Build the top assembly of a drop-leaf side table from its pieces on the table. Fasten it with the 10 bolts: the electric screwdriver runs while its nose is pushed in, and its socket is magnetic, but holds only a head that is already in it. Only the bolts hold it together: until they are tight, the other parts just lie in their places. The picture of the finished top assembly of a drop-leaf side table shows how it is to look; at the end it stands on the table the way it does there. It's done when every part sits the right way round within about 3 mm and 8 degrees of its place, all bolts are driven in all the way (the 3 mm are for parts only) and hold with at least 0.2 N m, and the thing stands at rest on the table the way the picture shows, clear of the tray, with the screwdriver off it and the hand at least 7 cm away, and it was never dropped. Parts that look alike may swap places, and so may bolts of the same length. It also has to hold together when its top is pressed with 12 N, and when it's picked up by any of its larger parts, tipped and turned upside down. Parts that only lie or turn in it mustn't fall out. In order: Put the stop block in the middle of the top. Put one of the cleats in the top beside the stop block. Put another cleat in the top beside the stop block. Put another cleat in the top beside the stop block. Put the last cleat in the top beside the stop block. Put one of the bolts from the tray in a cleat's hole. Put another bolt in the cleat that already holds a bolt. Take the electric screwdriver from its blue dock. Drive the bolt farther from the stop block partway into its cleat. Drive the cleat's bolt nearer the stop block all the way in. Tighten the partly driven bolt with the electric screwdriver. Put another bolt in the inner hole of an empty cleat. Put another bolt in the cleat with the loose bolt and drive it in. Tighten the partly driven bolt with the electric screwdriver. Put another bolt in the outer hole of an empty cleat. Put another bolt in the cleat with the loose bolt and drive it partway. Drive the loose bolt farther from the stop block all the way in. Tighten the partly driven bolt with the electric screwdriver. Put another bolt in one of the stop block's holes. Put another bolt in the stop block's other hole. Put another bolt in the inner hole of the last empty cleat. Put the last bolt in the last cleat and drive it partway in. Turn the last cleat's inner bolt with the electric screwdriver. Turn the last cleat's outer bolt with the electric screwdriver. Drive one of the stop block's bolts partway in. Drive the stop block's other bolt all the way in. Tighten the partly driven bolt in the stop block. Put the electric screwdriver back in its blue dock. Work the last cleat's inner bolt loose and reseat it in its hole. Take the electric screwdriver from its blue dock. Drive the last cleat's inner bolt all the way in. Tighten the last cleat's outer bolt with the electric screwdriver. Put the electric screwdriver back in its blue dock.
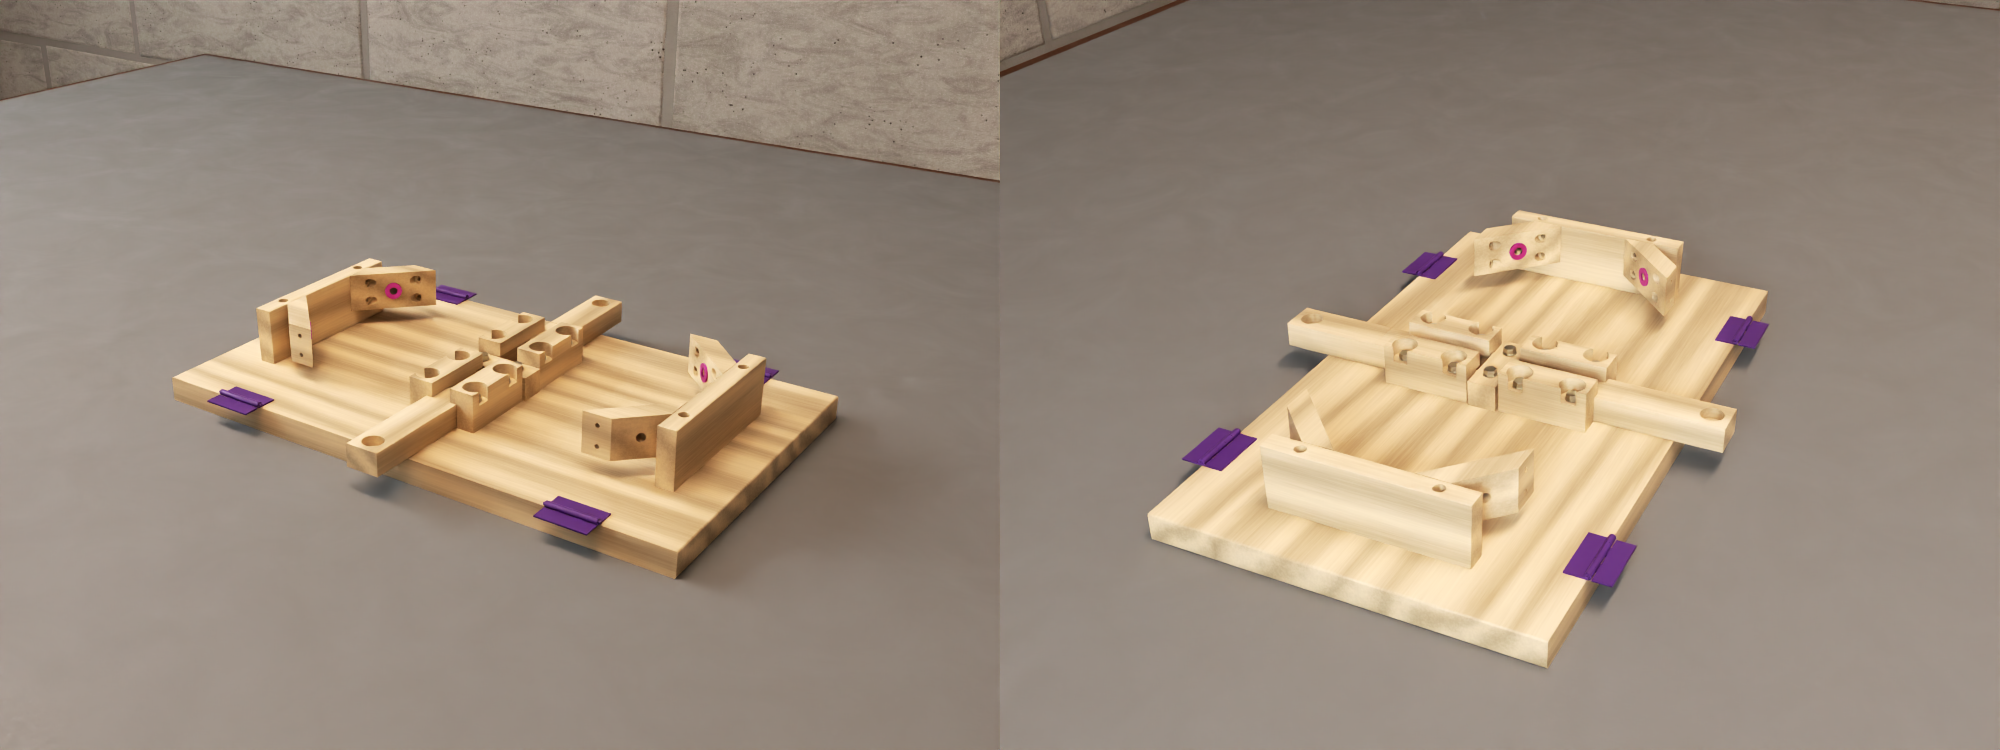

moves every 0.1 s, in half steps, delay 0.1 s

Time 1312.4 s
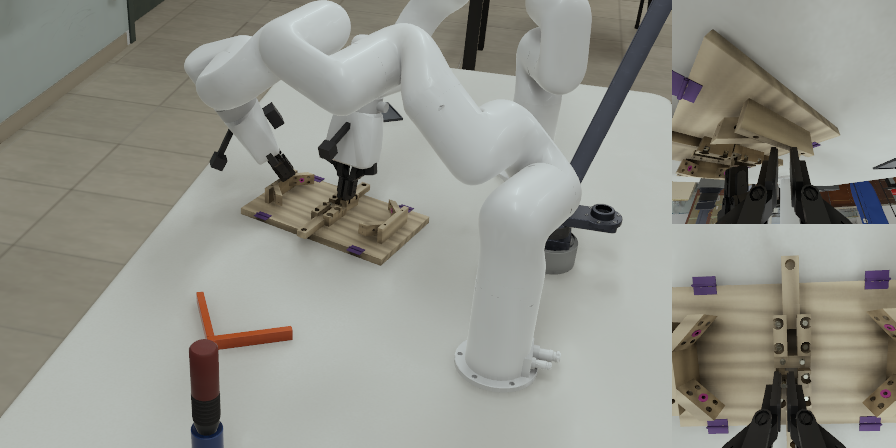C531 R513711634487597479417501556005e592585677 L484708649553584514478498598012e519621566

R500498500496500501500
hold
R500500500500500500500 L500500500500500500500
hold
hold
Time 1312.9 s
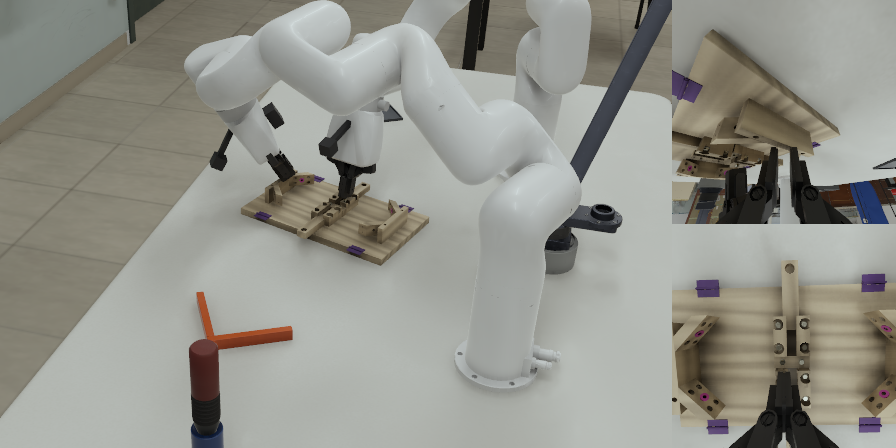C531 R513710634486597478417501556000e593585677 L484708648553584514478498597011e519621566

hold
hold
hold
R500500500
hold
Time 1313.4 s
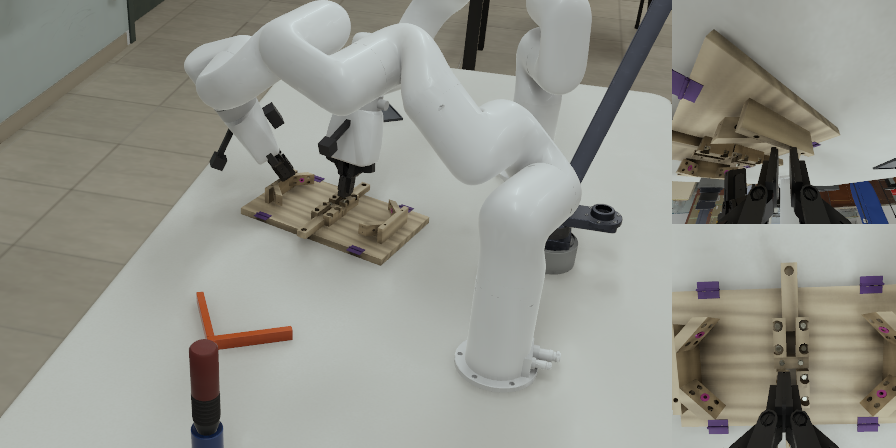C531 R513710634486597478417501556000e593585677 L484708648553584514478498598011e519621566

hold
hold
hold
hold
hold
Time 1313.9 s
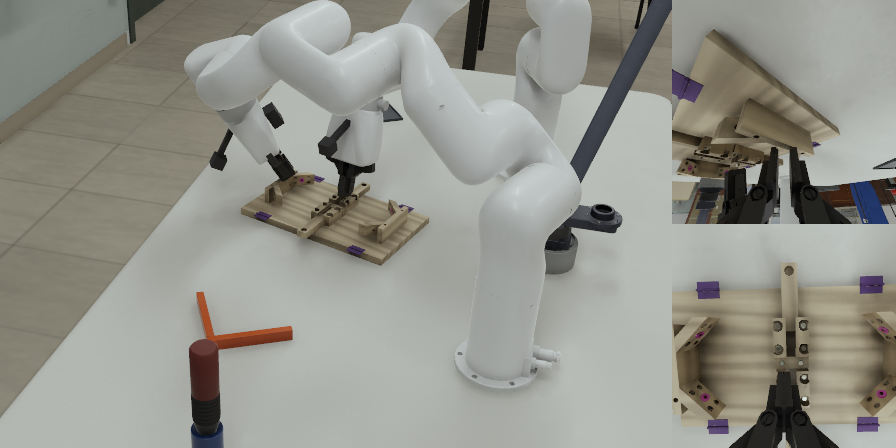C531 R513710634486597478417501556000e593585677 L484708648553584514478498598011e519621566

hold
hold
hold
hold
hold
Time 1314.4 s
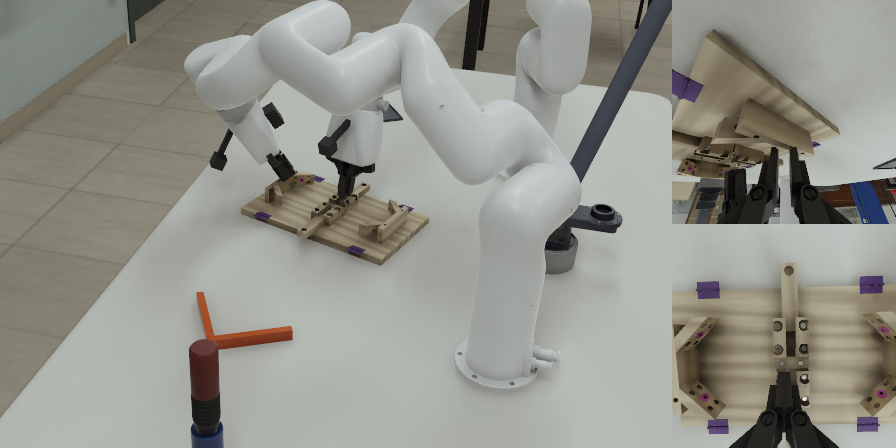C531 R513710634486597478417501556000e593585677 L484708648553584514478498598011e519621566

hold
hold
hold
hold
hold
hold
